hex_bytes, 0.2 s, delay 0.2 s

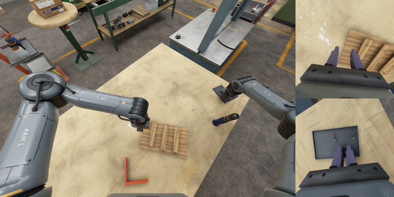R 615 707 358, 37 91 20, 47 0 -88, 14. L -37 646 117, 1 100 -1, 100 -1 -9, 38. Base. Head 0 64. Camera 726, 0 90 44, 100 0 0

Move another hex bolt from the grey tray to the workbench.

8027FF7FB800800800FF180080080080080080099C800800800800800
